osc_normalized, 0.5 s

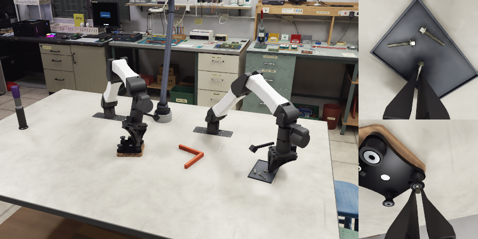R 393 39 68, 37 -7 -93, 21 98 1, 11. L 352 613 15, 0 0 -100, -91 -42 0, 7. Camera 1578 656 777, -86 -30 -41, -33 94 -1

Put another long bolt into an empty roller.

[0.000, 0.000, 0.000, 0.000, 0.000, 0.000, 0.82, -0.004, -0.002, 0.000, -0.002, 0.004, -0.003, 1.00]
